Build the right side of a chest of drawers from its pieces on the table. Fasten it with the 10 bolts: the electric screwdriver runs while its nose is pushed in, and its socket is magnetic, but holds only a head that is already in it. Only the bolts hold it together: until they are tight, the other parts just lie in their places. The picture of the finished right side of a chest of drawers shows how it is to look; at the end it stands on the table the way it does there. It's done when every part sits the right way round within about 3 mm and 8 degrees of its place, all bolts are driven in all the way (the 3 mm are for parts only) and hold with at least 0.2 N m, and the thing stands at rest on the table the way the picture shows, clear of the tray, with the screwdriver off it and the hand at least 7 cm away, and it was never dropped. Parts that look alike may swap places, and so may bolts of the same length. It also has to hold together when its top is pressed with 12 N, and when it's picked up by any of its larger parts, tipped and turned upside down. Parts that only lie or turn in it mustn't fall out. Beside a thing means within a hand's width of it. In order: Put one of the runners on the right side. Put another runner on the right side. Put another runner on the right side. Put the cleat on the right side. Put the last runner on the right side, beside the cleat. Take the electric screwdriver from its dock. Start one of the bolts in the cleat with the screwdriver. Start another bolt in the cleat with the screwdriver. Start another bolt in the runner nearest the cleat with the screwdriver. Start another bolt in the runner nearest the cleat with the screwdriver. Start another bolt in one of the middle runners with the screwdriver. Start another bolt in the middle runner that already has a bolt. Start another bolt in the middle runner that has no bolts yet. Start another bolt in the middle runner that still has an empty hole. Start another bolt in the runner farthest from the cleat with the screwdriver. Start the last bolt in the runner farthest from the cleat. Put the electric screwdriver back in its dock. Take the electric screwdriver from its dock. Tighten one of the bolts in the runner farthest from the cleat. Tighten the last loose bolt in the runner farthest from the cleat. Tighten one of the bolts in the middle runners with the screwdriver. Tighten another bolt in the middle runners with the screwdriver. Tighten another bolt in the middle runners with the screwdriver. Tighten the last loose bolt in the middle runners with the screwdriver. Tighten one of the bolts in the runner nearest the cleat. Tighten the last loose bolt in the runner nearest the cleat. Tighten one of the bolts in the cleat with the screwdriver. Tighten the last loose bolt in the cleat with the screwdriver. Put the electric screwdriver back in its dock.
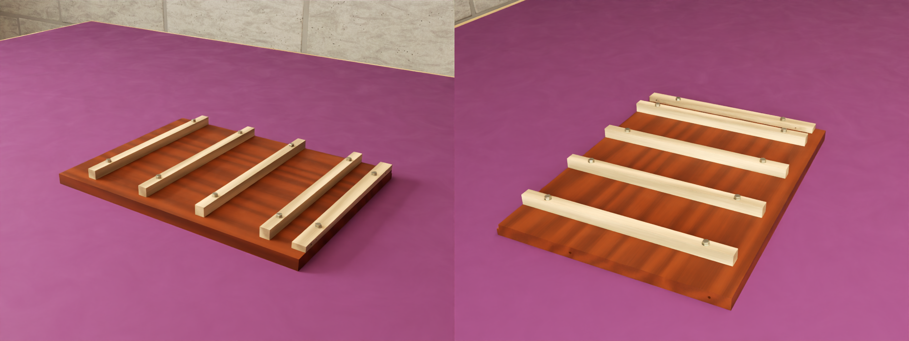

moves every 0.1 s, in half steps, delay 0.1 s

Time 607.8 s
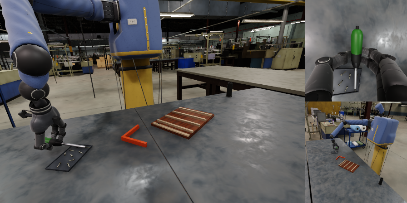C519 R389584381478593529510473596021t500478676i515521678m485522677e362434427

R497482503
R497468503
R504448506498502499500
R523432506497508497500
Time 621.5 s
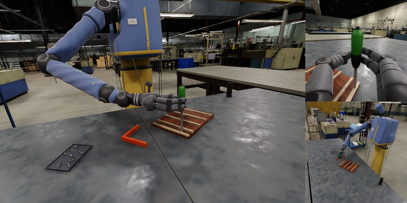C519 R528552397598503480480502402021t500478676i515521678m485522677e353506463

hold
hold
hold
hold
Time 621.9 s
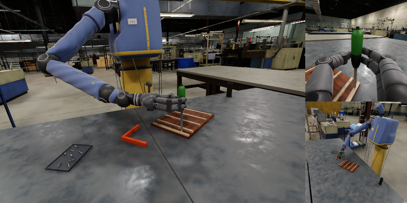C519 R528552397598503480480502402021t500478676i515521678m485522677e353506463

hold
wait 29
R501498503
R501502503
R501506503
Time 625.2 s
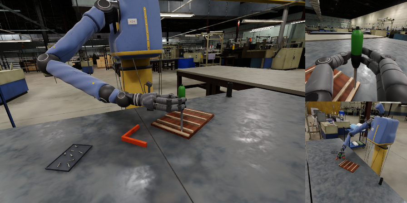C519 R528552397598503480480502402021t500478676i515521678m485522677e353507463

R503506503
R502504505
R501502503
R501502503
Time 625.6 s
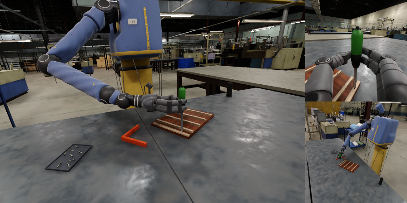C519 R528553397598503480480502402021t500478676i515521678m485522677e353507463

hold
R501498503
hold
hold
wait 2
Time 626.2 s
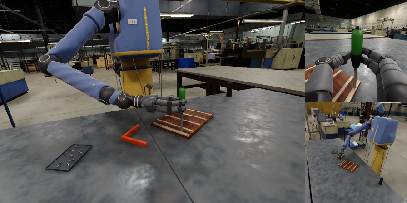C519 R528554397598503480480502402021t500478676i515521678m485522677e354507464

hold
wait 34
R501502503
R501506503e503498497
R501506503
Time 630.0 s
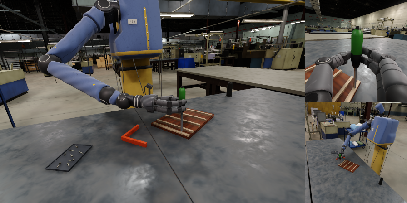C519 R528554397598503480480502402021t500478676i515521678m485522677e354507463

R501506503
R501506503
hold
hold
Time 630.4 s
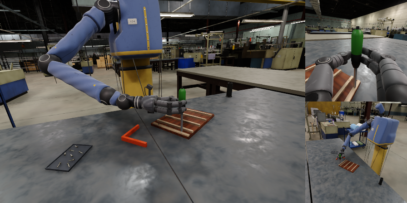C519 R528555397598503480480502402021t500478676i515521678m485522677e354507463

hold
R501504503
hold
hold
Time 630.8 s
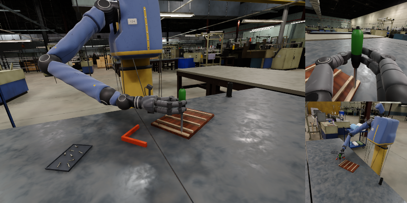C519 R528555397598503480480502402021t500478676i515521678m485522677e354507463

hold
hold
hold
hold
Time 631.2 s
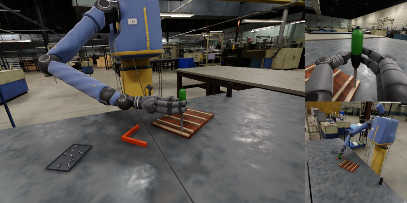C519 R528555397598503480480502402021t500478676i515521678m485522677e354507463

hold
hold
hold
hold
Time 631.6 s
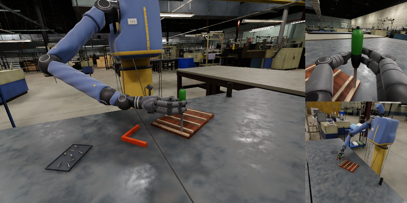C519 R528555397598503480480502402021t500478676i515521678m485522677e354507463

hold
hold
hold
hold
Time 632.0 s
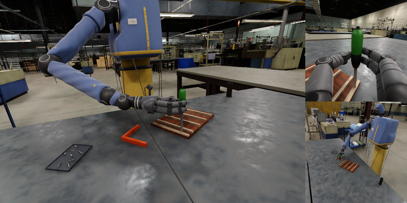C519 R528555397598503480480502402021t500478676i515521678m485522677e354507463

hold
hold
hold
hold
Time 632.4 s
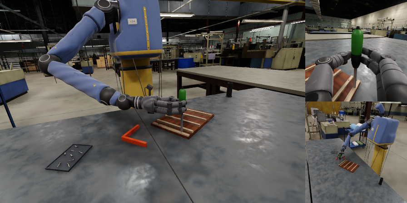C519 R528555397598503480480502402021t500478676i515521678m485522677e354507463

hold
hold
hold
hold
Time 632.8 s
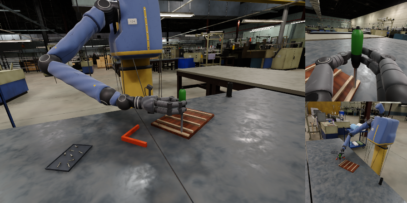C519 R528555397598503480480502402021t500478676i515521678m485522677e354507463

hold
hold
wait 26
R499496504
R499490504
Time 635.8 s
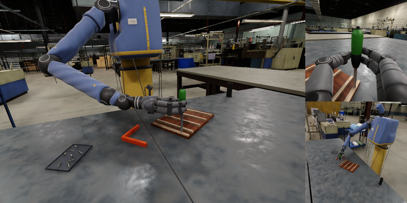C519 R528555397598503480480502402021t500478676i515521678m485522677e354507463

R499486502
R501484503
R501484503
hold
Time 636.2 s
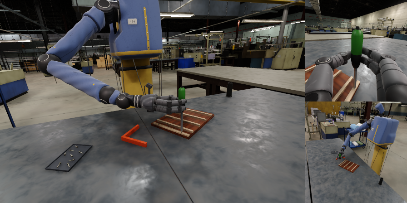C519 R528553397598503480480502402021t500478676i515521678m485522677e353507463

hold
hold
hold
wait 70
R503492503
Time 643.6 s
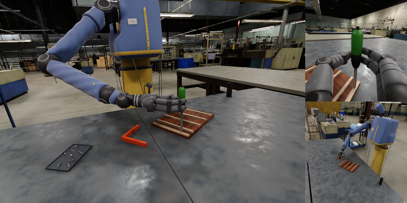C519 R528553397598503480480502402021t500478676i515521678m485522677e353506463

R504488501
R502480501
R497472503
R482458504499500502500
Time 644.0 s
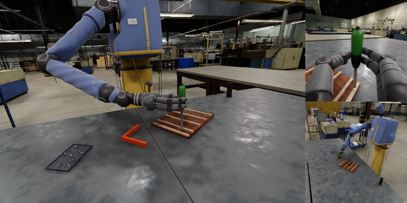C519 R528550397598503480480502402021t500478676i515521678m485522677e352505463

R461450503496498505500e455458496
R431454503490496511500
R412466502485494518500
R410480501481492523500e428420499
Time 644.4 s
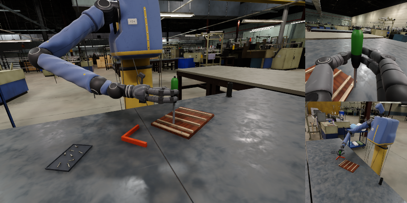C519 R517542397598508481481496402021t500478676i515521678m485522677e344498463

R419484500478488526500
R428492499475486527500
R432496499475486527500
R432500499478484526500e464432493
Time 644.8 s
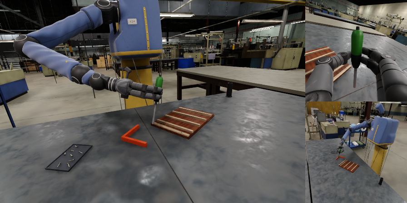C519 R500541397596523486491478403021t500478676i515521678m485522677e330482463

R430502498478482526500
R430506498477482528500
R434508501477482528500
R434510500478480526500
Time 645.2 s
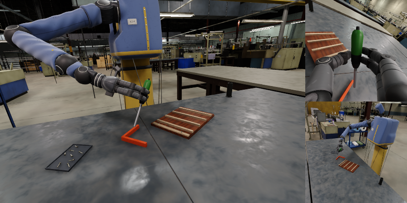C519 R484543396591540492509460409021t500478676i515521678m485522677e321466463

R434512500480478525500
R434514500480478525500e489452494
R438514501480476525500
R437514498480476525500i500481493
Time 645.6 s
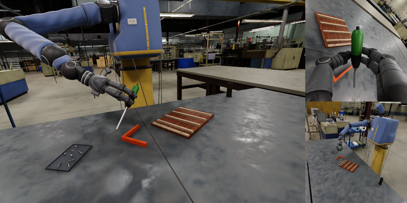C519 R470546396584554498530451418021t500478676i515521678m485521677e318457462

R437516498482476525500
R434514500482474525500
R437512498483474524500
R436514500483472524500
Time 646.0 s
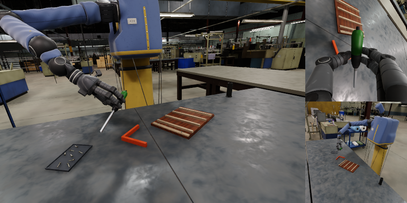C519 R456551395574567504552447433021t500478676i515521678m485521677e316451462

R436516500486472522500
R437518498486470522500e511474481
R437520498487470523500
R437518498487470523500
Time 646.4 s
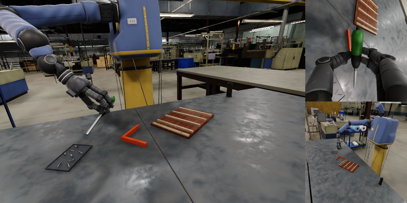C519 R444555395563577509569449449021t500478676i515521678m485521677e317447460

R437518498488470521500
R437520498491468520500
R435524498491468520500
R435528498493466521500e525486473
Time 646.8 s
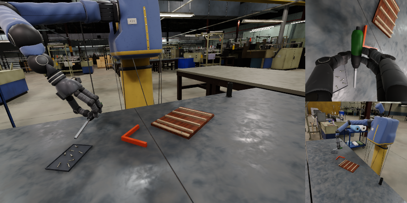C519 R428561395548586516586457472021t500478676i515521678m485521677e319442457

R433530497493468521500
R431536496494472517500
R428544499495476513500
R443546499498484510500
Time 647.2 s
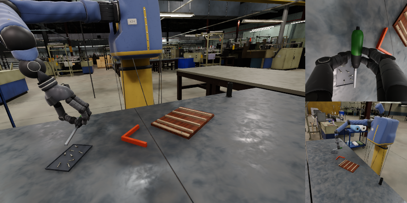C519 R415568394536591520593465490021t500478676i515521678m485521677e321441454

R460544498
R480540497499498504500
R489536496e517512489
R497522497
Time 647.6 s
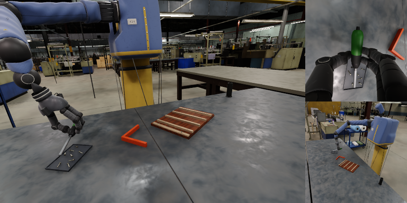C519 R407578393532592521595469496021t500478676i515521678m485521677e324444453

R501512498
R501506503
hold
hold
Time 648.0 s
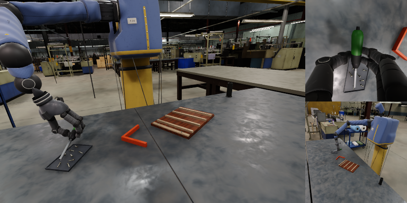C519 R406581392531593521595469495021t500478676i515521678m485521677e325444452

hold
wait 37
R504500501
R504504501
R503508503
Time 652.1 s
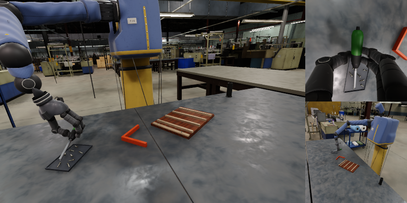C519 R407581392531593521595469495021t500478676i515521678m485521677e325445452

R501506503
R501504503
R502500501
hold
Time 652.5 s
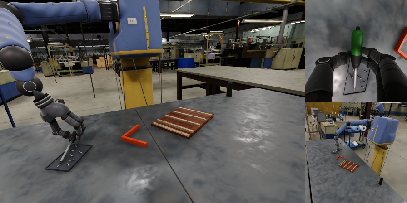C519 R407584392531593521595469495021t500478676i515521678m485521677e326446452

hold
R501496503
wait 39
R500496500
hold
R501496498
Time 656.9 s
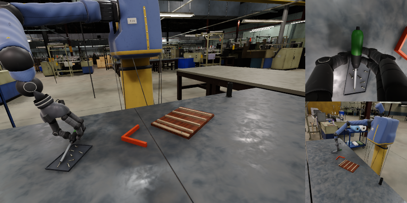C519 R407584392531593521595469495021t500478676i515521678m485521677e326446451

hold
R503494497500502500500
R506494496
R508494496500502500500
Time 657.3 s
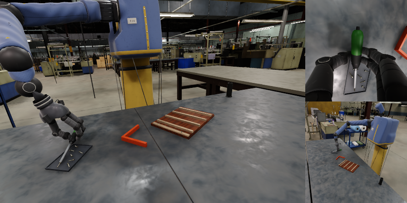C519 R407584391532593520595469495021t500478676i515521678m485521677e327446451

R507496498500504500500
R503496499
hold
hold
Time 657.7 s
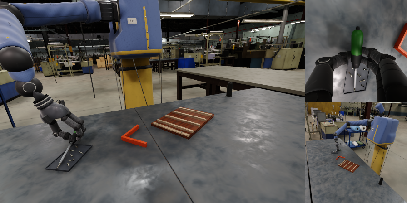C519 R408584390532593520595469493021t500478676i515521678m485521677e327447451

hold
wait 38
R502496501
R501496498
R501496496
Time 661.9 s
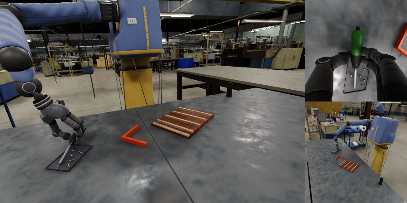C519 R408584390532593520595469493021t500478676i515521678m485521677e327447451

R501496496
hold
hold
hold
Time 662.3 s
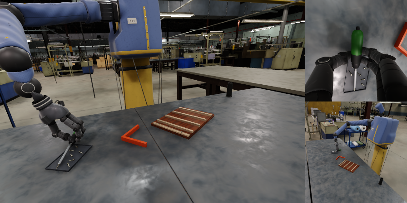C519 R408584389532593520595469493021t500478676i515521678m485521677e328447450

hold
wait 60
Ri500480493
hold
R501492503
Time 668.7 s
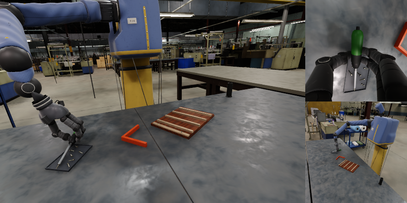C519 R408584389532593520595469493021t500478676i515521678m485521677e328447450

R501484503
R503472503499498502500
R507456511497496503500
R516446521494494506500
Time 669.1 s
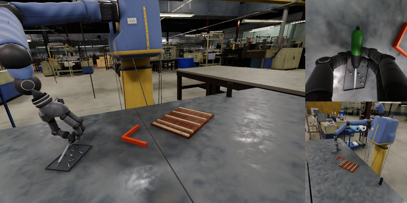C519 R408579390531593520595470494021t500478676i515521678m485521677e326445451

R531456539488488510500
R544472554482482515500e496482499
R548486562479478518500
R547494559480476520500
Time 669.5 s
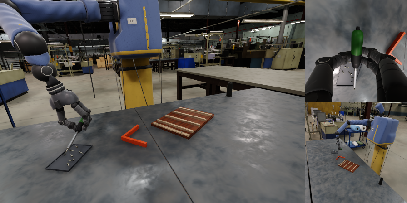C519 R415574397522597512597477506021t500478676i515521678m485521677e324441452

R545498559482478519500
R545506557484478520500
R539518552487480519500
R535530545488484515500
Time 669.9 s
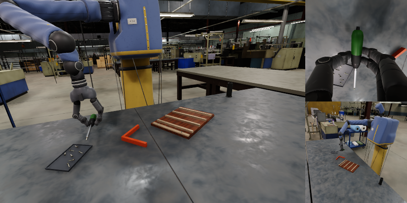C519 R424576410505600501597495525021t500478676i515521678m485521677e330442447

R524540532492490510500i500480492
R516540521e524520485
R507536511499498502500
R502528505
